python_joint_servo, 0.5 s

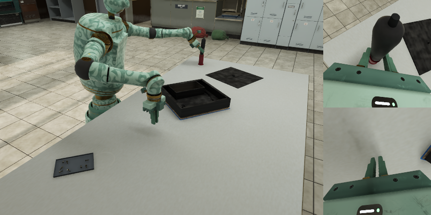R joints 70 86 -69 98 114 -94 74, 433 -520 812, 0 0 -100, 55 83 0, 9. L joints 76 53 -55 69 69 -65 47, 724 481 880, 67 15 -72, 22 -97 0, 36. Torso joints 221. Base. Camera 544 -1417 1407, -7 86 -50, 100 8 0
right.servo_j([1.223, 1.499, -1.199, 1.715, 1.989, -1.641, 1.291])
right.gripper.move(0.009)
left.servo_j([1.325, 0.921, -0.968, 1.208, 1.202, -1.137, 0.813])
left.gripper.move(0.036)
torso.move(0.221)
base.move(0.000, 0.000, 0.000)

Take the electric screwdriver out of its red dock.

right.servo_j([1.225, 1.502, -1.198, 1.718, 1.991, -1.641, 1.291])
right.gripper.move(0.010)
left.servo_j([1.398, 0.942, -0.984, 1.239, 1.263, -1.218, 0.834])
left.gripper.move(0.026)
torso.move(0.220)
